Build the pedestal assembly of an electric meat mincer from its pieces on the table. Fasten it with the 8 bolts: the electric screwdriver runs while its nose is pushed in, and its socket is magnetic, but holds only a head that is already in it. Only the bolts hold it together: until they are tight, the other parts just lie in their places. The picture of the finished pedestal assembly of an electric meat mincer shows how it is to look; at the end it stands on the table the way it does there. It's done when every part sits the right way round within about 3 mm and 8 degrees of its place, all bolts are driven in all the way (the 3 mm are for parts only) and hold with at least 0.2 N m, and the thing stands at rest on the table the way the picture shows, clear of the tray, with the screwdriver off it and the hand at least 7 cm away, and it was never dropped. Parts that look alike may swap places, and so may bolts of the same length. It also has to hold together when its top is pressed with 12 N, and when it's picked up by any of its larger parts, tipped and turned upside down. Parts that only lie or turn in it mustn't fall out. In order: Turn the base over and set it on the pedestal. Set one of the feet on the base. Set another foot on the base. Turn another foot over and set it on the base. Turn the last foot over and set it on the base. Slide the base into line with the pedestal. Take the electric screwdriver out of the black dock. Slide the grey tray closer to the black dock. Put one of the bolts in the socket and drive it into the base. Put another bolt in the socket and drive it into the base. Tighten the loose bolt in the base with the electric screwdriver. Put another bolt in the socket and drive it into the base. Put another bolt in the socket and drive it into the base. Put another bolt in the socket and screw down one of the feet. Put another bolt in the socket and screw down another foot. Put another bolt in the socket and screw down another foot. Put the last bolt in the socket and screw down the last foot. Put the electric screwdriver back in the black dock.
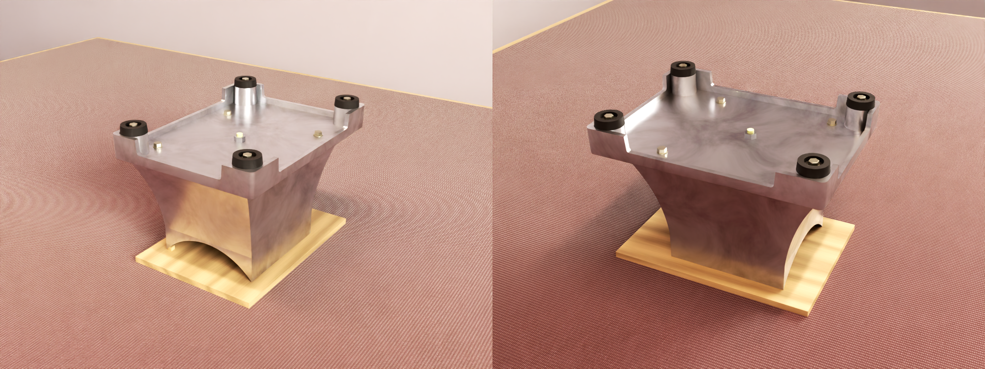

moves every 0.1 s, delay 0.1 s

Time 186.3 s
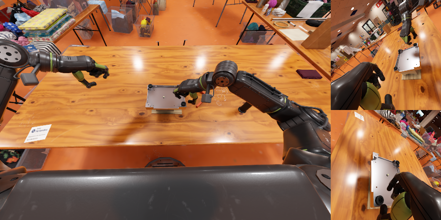C559 R522608332500600500412500548021t517521606i517572608m506543574r490540566l479539560e608581289 L432583337523596513418527450021t517478607i517428608m507456574r490459566l479461559e373575259 E499558

R501486499
R501493499
R500497499
hold
R501499499
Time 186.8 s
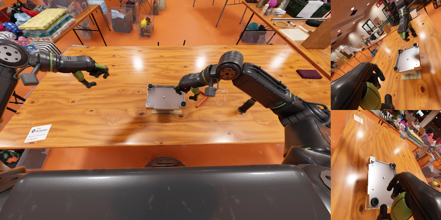C559 R522602332500600500412500548021t517521606i517572608m506543574r490540566l479539560e608578291 L432583337523596513418527450021t517478607i517428608m507456574r490459566l479461559e373575259 E499558

hold
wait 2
B500496500
B500486500
B500471499
B500458499
